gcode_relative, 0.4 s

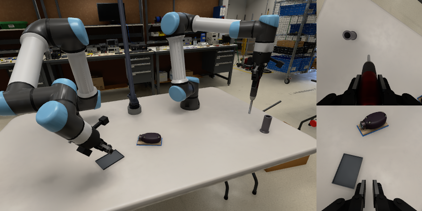R 555 -199 137, -37 41 -83, 74 67 0, 12. L 495 550 303, 0 -1 -100, 52 -85 1, 30. Camera 1144 -150 581, -87 25 -43, 30 95 -4

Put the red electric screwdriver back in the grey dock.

T2 G91 G1 X15.6 Y81.6 Z-2.4 A-0.3 B0.2 C9.0 S20.2
